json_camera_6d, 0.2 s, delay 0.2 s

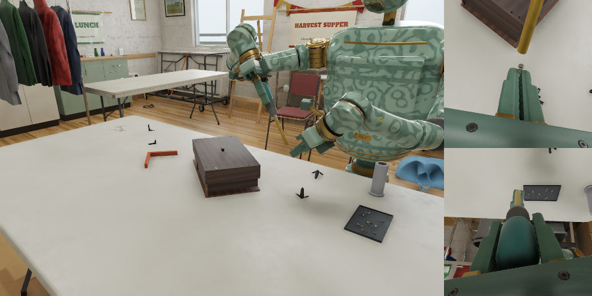R 139 -142 884, 37 92 -10, 52 -12 84, 34. L 213 13 858, -44 47 77, 76 -26 59, 2. Base. Camera 515, -1 -93 -36
{"right": {"position": [0.139, -0.142, 0.884], "rotation": [-0.766, 0.367, 0.528, 0.524, -0.119, 0.843], "gripper": 0.034}, "left": {"position": [0.213, 0.013, 0.858], "rotation": [-0.482, -0.843, 0.241, 0.760, -0.265, 0.593], "gripper": 0.002}, "base": [0.000, 0.000, 0.000]}

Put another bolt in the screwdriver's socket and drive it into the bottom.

{"right": {"position": [0.141, -0.143, 0.884], "rotation": [-0.752, 0.374, 0.543, 0.540, -0.123, 0.833], "gripper": 0.024}, "left": {"position": [0.210, 0.010, 0.856], "rotation": [-0.456, -0.857, 0.239, 0.767, -0.242, 0.594], "gripper": 0.000}, "base": [0.000, 0.000, 0.000]}
